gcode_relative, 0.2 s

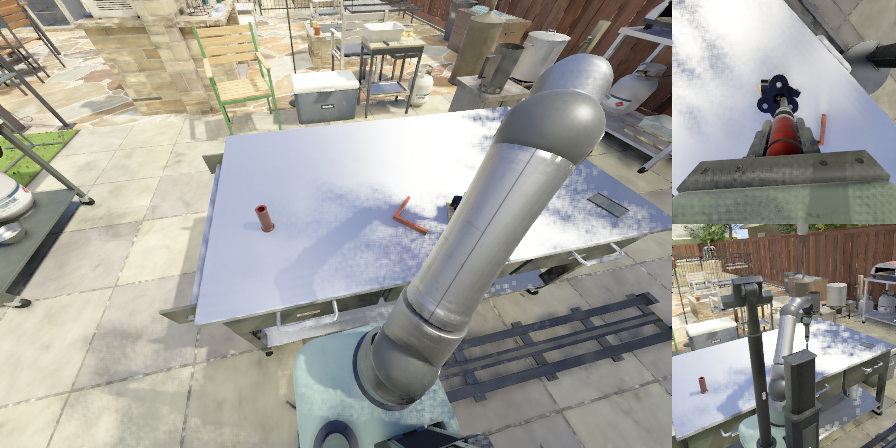R 410 -461 253, 0 2 -100, -69 73 1, 33. Base. Head -13 52. Camera 6 132 653, 60 -14 -78, -23 -97 0

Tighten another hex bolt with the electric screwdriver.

G91 G1 X-6.1 Y-16.2 Z-2.7 A0.0 B0.0 C0.0 S23.6
